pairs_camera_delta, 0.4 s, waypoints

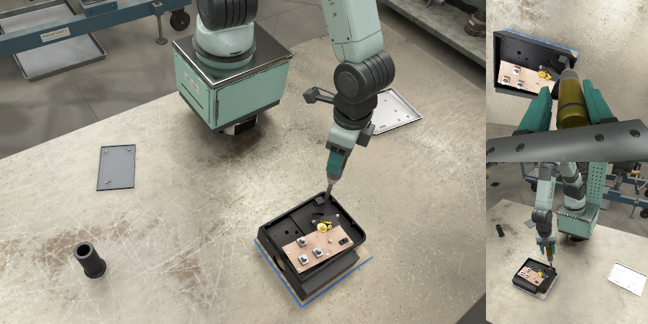R 203 -7 773, 2 61 80, 48 -70 52, 46. Camera 829, 8 -60 -80

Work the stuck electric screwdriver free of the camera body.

position x=+1 y=+5 z=-3 rotation rx=+1.4 ry=-7.9 rz=-10.7 grip=-1
